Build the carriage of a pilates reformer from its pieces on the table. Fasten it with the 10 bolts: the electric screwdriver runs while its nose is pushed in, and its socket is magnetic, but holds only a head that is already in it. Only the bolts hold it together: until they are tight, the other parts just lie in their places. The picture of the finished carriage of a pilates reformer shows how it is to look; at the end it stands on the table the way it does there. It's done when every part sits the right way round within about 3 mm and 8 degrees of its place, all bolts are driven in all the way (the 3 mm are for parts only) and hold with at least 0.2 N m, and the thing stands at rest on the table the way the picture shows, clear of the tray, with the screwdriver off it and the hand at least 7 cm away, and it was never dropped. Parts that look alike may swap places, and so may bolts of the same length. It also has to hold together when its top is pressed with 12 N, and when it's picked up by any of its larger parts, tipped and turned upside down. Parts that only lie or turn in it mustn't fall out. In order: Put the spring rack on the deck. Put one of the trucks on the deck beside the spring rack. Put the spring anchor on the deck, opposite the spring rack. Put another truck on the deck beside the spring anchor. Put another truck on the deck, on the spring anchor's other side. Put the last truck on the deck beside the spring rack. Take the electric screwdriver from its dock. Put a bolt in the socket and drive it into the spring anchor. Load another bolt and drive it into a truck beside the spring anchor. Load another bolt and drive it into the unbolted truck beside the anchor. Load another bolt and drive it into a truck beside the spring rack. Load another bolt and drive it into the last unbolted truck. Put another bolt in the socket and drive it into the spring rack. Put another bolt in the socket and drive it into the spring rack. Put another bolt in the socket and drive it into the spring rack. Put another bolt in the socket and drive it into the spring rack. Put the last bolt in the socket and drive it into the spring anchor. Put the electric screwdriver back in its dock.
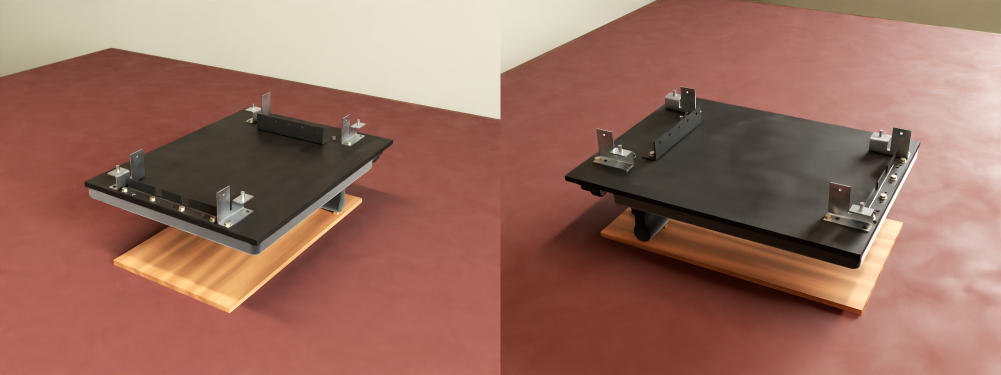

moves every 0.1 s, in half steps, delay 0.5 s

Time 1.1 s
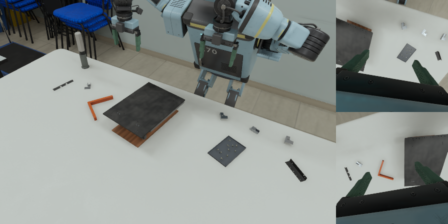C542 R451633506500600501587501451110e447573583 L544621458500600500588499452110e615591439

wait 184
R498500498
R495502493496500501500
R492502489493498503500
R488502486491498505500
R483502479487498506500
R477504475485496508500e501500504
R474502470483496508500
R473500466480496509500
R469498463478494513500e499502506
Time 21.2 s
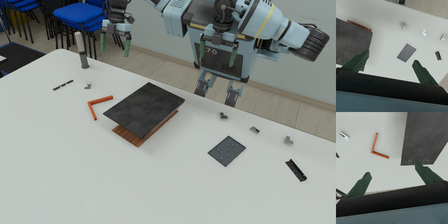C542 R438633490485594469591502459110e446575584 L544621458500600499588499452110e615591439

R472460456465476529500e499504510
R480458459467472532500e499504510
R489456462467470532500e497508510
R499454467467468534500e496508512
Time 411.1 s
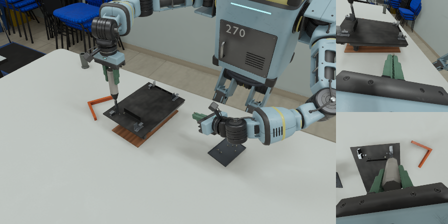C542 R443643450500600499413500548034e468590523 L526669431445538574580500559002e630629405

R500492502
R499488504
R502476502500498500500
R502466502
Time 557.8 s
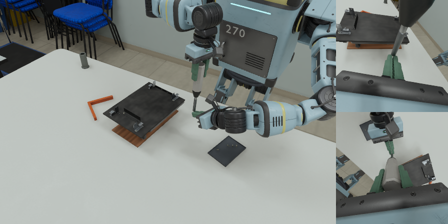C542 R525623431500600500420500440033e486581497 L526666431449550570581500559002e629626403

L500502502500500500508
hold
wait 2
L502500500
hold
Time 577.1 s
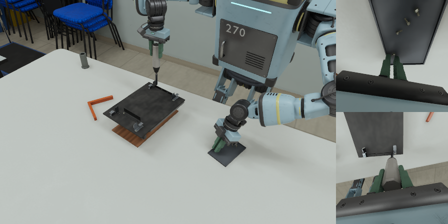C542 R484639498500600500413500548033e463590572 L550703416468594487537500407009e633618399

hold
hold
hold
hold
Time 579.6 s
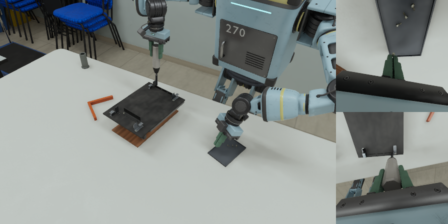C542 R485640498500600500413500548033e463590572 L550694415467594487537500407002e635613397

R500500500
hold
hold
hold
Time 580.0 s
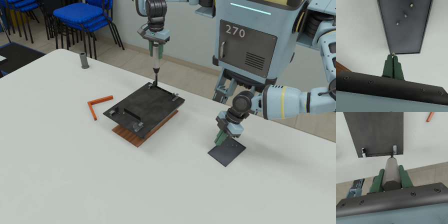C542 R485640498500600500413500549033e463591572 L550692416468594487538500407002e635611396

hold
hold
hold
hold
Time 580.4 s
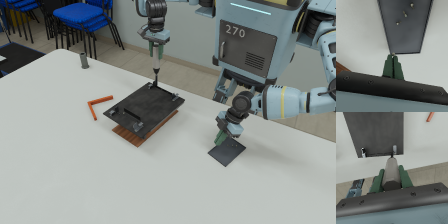C542 R485641498500600500413500548033e463591572 L550692416468594487537500407002e635611396

hold
L498498502504496501500
L495496503512488504500
R500500500 L489490506525476508500
R500504500 L480482509541460510500
R500504500 L474476512555448512500
R500504498 L469472516565440509500
R500508498 L469472516572438504500
R500510498 L467470516575438499500
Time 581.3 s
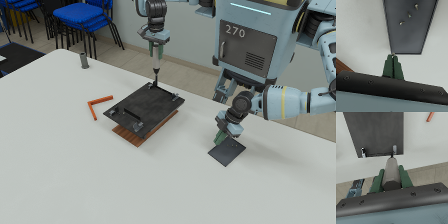C542 R484641498500600500413500548033e463591572 L549692416467594491543507410002e635612397

R500510500 L467468516574442494500
R500510500 L469468516568450490500
L472468514567456483500
R500508500 L472466514572456478500
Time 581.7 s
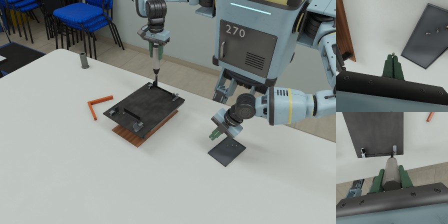C542 R484642498500600500413500549033e463591572 L544686419459590516573543446002e639614397

R500510500 L469464516574458474500
L467464518571464472500
L469468522560472474500
R500508500 L470474524541482482500
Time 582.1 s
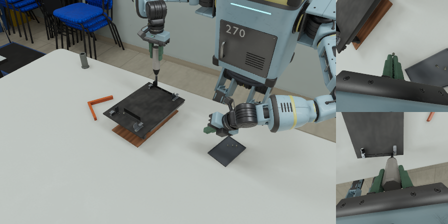C542 R484642498500600500413500549033e463591572 L537680422452576543586550508002e639619399

L474484525524490489500
L481490520509496495500
L490496513
L495498505500500500500
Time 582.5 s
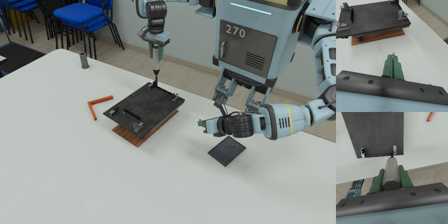C542 R484642498500600500413500549033e463591572 L531672425449557565584515552002e634624401

hold
hold
hold
hold
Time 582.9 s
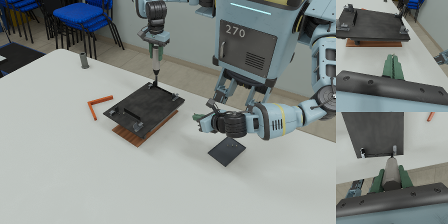C542 R484643498500600500413500548033e463592572 L526669430449550570581500559002e629625403

hold
hold
hold
hold
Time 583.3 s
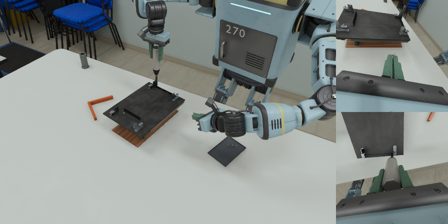C542 R484643498500600500413500548033e463592572 L526669431449550570581500559002e628625403

hold
hold
hold
hold
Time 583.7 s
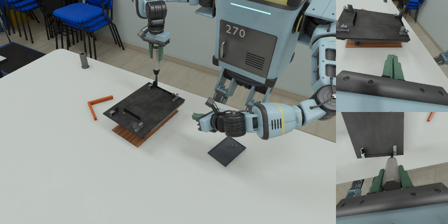C542 R484643498500600500413500548033e463592572 L526669431449550570581500559002e629625403

hold
hold
hold
hold
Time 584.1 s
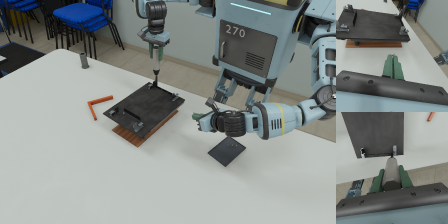C542 R484643498500600500413500548033e463592572 L526669431449550570581500559002e629625403

hold
hold
hold
hold
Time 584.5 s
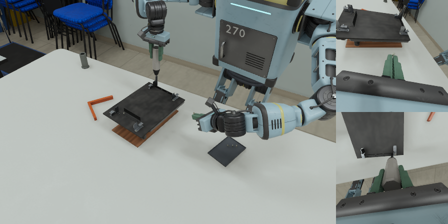C542 R484643498500600500413500548033e463592572 L526669431449550570581500559002e629625403

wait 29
R500504500
R500500502
R500498502498498500500
R500498502498496500500
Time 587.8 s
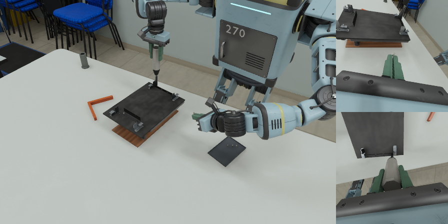C542 R484643498500600500413500548033e463592572 L526669431449550570581500559002e629625403

R498498500500494500500
R500496500500494500500
R500494500500496500500
R502490500
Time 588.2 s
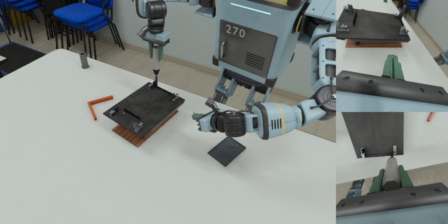C542 R484642498500600500412500548033e463591572 L526669431449550570581500559002e629625403

R502486500
R502476500e500486500
R502466500
R502450500
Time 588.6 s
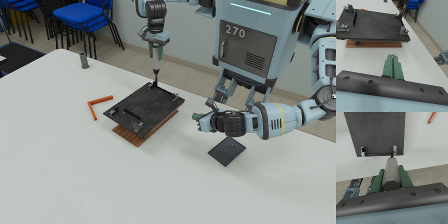C542 R484642498501600500410501545033e463591572 L526669430449550570581500559002e629625403

R504440499500504500500 L502504502
R510438483500506500500
R521448467500506500500
R532466448500504500500
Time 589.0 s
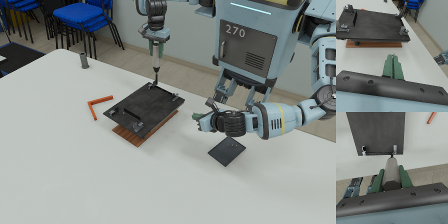C542 R485638499501600499410501544033e463590572 L526669430449550570581500559002e629625403

R542482433500502500500e496484417
R549492424
R552496419
R552498417
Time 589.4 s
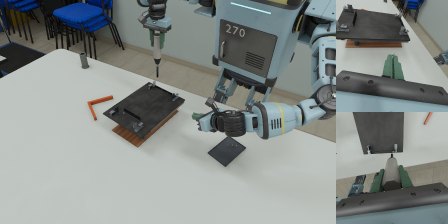C542 R486626496501600500412501547033e462586569 L526669431449550570581500559002e629625403

R550498418
R547498424
R542498429
R543498427e531488422
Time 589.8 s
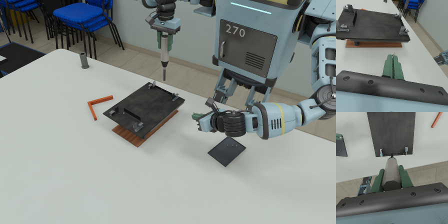C542 R496623481501600500412501548033e462583551 L526669431449550570581500559002e628625403

R548498422
R551498414
R551496414
R548498422 L500500500
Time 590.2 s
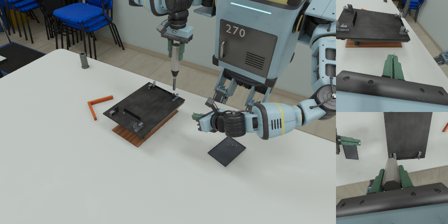C542 R506623464501600500412501548033e466582530 L526669431449550570581500559002e628625403

R540498431
R527498449
R517498468
R508498485
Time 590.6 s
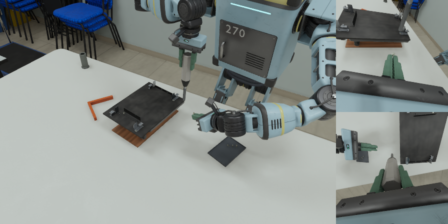C542 R517623446501600500413501548033e474581512 L526669431449550570581500559002e629625403

hold
hold
hold
hold
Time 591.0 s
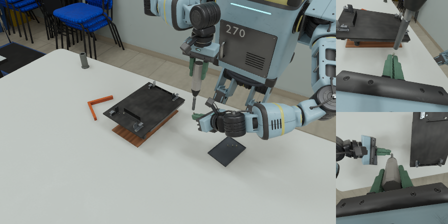C542 R524623432501600500413501548033e485580498 L526669431449550570581500559002e629625403

hold
hold
hold
hold
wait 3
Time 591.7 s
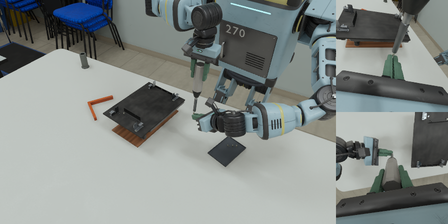C542 R525623431501600499412501548033e486580497 L526669431449550570581500559002e629625403

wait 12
L500498500
L500494498
L501490496498500500500
L501488496
L502490498
L502492500
L500494502
hold
L500498500
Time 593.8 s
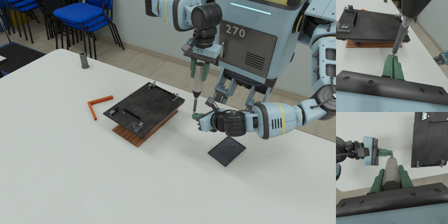C542 R525623431501600499412501548033e486580497 L526668430449550570581500559002e629625403

hold
L500498498
L500498500
hold
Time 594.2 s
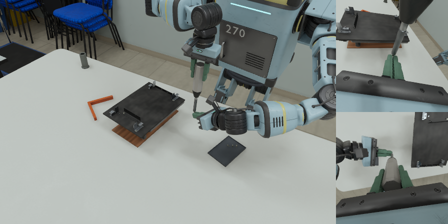C542 R525623431501600499412501548033e486580497 L526666430449550570581500559002e629624402

L500498500
hold
L500496500
Le499494496
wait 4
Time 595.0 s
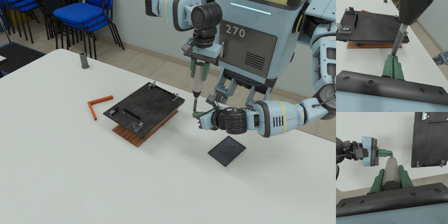C542 R525623431501600499412501548033e486580497 L526666430449551570581500559002e629623402

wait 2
R500500502500498500500
R500500502500490500500
R500500502502478500500
R500500502502466500500 L502498500502500500500
R500500502500454500500
R500500502500438500500
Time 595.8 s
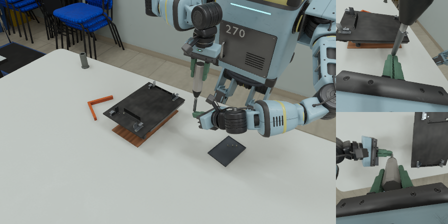C542 R525622431500600499412501548033e486580497 L526666430449551569581500559002e629623402

R502498500500426500500
R502498500502422500500
R502498500502424500500
R500498500500436500500 L500500500
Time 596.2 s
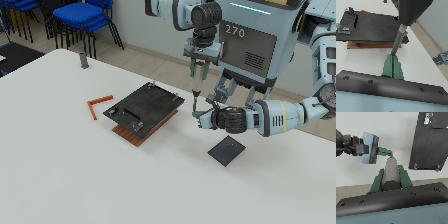C542 R525623431501600499406501534034e486580497 L526666430449550570581500559002e629623402

R500498500500450500500
R500498500500462500500
R502498498500474500500
hold
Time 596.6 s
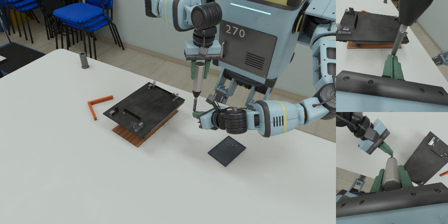C542 R525623431501600500402501482034e486580497 L526666430449550570581500559001e629623402

R500498500500502500500
hold
hold
L500500500
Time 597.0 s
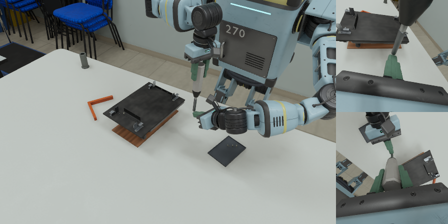C542 R525623431500600500417501445033e486581496 L526666430449550570581500559000e629623402

hold
hold
hold
hold
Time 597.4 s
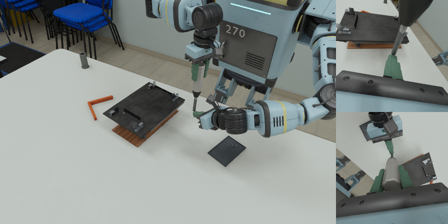C542 R525623431500600501419501442034e486581496 L526666430449550570581500559000e629623402

L500500500500500500514
L500500500500500500510
hold
hold
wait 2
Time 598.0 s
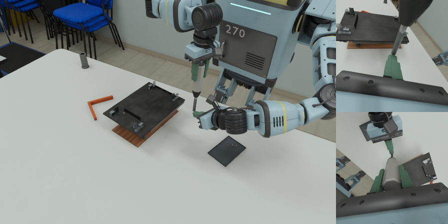C542 R525623431500600501419501442034e486581496 L526666430449550570581500559000e629623402

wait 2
R500496500500508500500 L502502500
R500496500500518500500 L502508498
R500496500500536500500 L505510493
R500498502500560500500 L510508487
R500498502500578500500 L512504484
R500498502500590500500 L515500480
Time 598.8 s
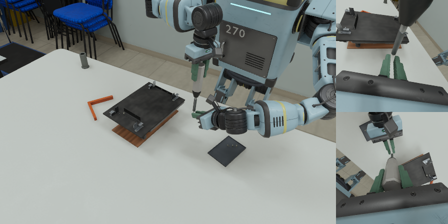C542 R525623431500600501419501442033e486581496 L526666430449550570581500559010e629623402

R500496500500588502500 L515496480
R500498500500574502500 L510496485
R500498500498556500500 L505496491
R500498502498540500500
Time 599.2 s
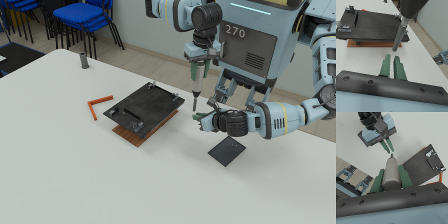C542 R525623431501600501405501467034e486581496 L527667428449550570581500559010e630624402

R500496502500524500500
hold
R500498500500502500500
hold
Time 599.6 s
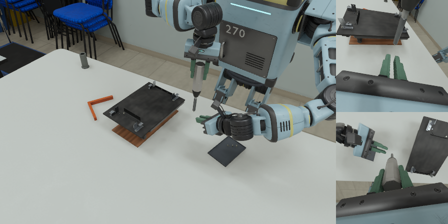C542 R525623431500600500404500529034e486580497 L530667425449550570581500559010e632623401

R500498500
hold
hold
hold
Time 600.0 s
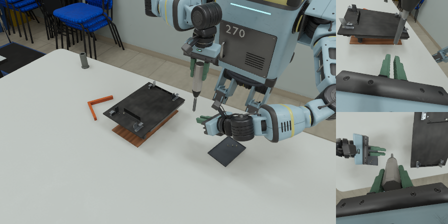C542 R525623432500600500412500548033e486580497 L530667424449550570581500559010e632623401

hold
hold
hold
hold
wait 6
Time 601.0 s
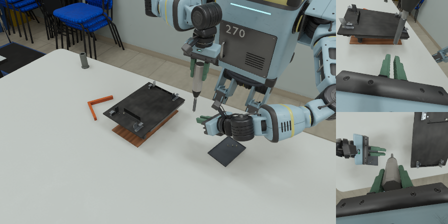C542 R525623432500600499412500548033e486580497 L530667424449550570581500559010e632623401

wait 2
R499498504 L504502501496500499503
R496498516 L514508500486502498500
R491496531 L527518498475506494496
R484496552 L545532496455514490500
R478498570 L561540495441518486500
R475500575 L568540494438520483500
R473498577 L570542492436524481500
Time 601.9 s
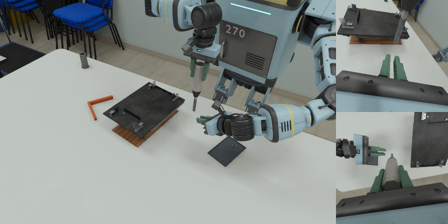C542 R525623432500600499412500548033e486580497 L531667424449551569581500559013e633623401

R470498585502502498500 L574546488433530474500
R466498594 L579550485430532470500
R464496596 L577548485436532469500e468474495
R465498592 L572544488446528470500
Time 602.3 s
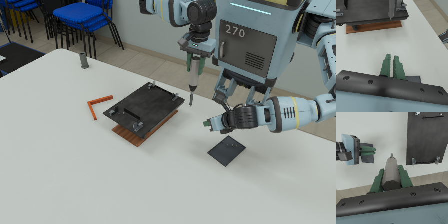C542 R522623442500600499412500548033e478581505 L540673423459574554586512550009e638615397

R469506578 L560538490463518477500
R477516561 L550538493478512485500
R486528538 L543540496489506490500
R493536519 L535536499
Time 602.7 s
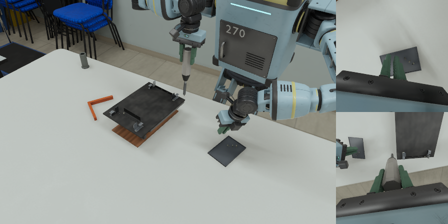C542 R515623461501600499413501549033e469582521 L556683421482597516596514523009e638606395

R497538506 L524528501
R500534500e499512506 L516516502
R502530500 L506506501
R502526502
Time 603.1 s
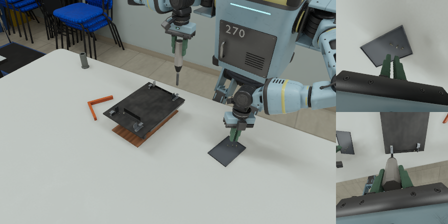C542 R508625479501600500413501549033e463585539 L569692419499599488600502505009e634606395

R502520502
R500510500 L500500500
hold
hold
